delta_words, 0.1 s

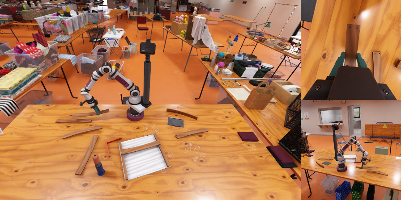R -429 900 927, 26 96 8, 26 1 -97, 37. Camera 979, 3 62 78, 100 -5 0

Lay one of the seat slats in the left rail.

R right 27 up 9 near 39 ccw 17 tipright 1 close 10
